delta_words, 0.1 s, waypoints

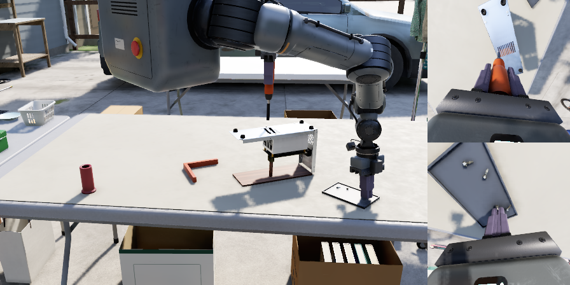R 462 621 1165, 5 99 -11, 89 0 45, 2. L 177 305 1380, 0 100 0, -23 0 -97, 35. Base. Camera 642, -1 36 93, 100 2 0

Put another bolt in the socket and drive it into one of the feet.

R left 7 up 19 away 3 cw 1 close 2 L right 12 up 14 near 15 tipaway 0 close 10 B500500500
